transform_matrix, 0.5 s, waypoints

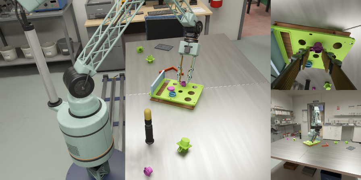R 560 -386 850, -50 -4 -86, 10 -99 -2, 43. Base. Camera -683 -901 1708, 66 49 -57, 54 -84 -9
matrix: 0.859 0.103 -0.501 0.560 0.098 -0.995 -0.037 -0.386 -0.502 -0.017 -0.865 0.850; gripper: 0.043
base: 0.000 0.000 0.000

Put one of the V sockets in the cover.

matrix: 0.794 0.108 -0.598 0.566 0.093 -0.994 -0.056 -0.385 -0.600 -0.011 -0.800 0.843; gripper: 0.034
